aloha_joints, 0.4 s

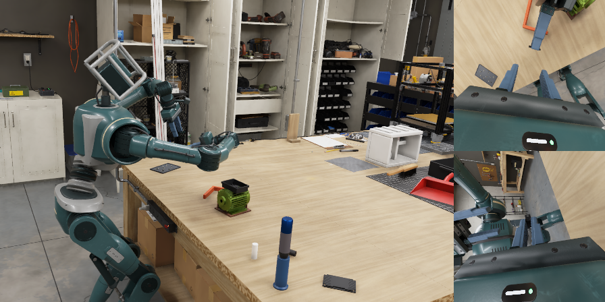R joints 81 36 -83 83 -27 82 -14, 405 -33 229, -60 73 -33, 43 -5 -90, 10. L joints 113 16 -79 115 -82 100 55, 352 2 305, 34 0 -94, -67 -70 -24, 45. Torso joints 324. Base. Camera -435 -1807 795, 48 83 -28, 87 -49 6
[1.969, 0.279, -1.374, 2.002, -1.434, 1.741, 0.952, 0.41, 1.406, 0.620, -1.453, 1.456, -0.472, 1.439, -0.251, 0.09, 0.324, 0.000, 0.000, 0.000]

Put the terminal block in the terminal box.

[1.973, 0.277, -1.370, 1.998, -1.429, 1.744, 0.952, 0.41, 1.562, 0.834, -1.532, 1.605, -0.739, 1.314, -0.178, 0.06, 0.324, 0.000, 0.000, 0.000]
